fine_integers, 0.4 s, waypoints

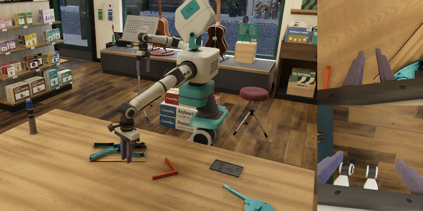R 486 -64 244, 0 0 -100, -1 -100 0, 128. L 111 788 75, 6 -2 -100, 95 -32 7, 27. Base. Camera -584 1869 868, 41 -83 -37, -90 -44 1
48555,-6392,24387,-31399,105,31,12800,11069,78843,7452,25025,18025,591,2743,0,0,0

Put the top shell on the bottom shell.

48516,-6398,24422,-31397,106,14,12800,11045,78841,7461,25022,18019,603,2743,-11992,-10,32
